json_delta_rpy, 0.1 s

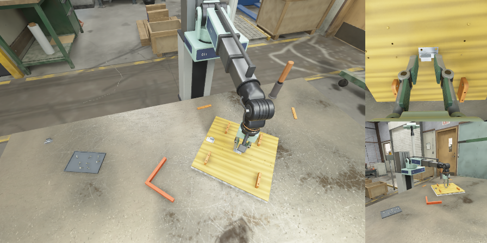R 737 -105 48, 1 0 -100, -67 -74 -1, 27. Base. Camera 1029 -439 670, -61 16 -77, 26 96 -1

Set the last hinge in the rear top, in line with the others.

{"arm": {"position": {"x": 0.3, "y": -0.4, "z": 9.8}}}
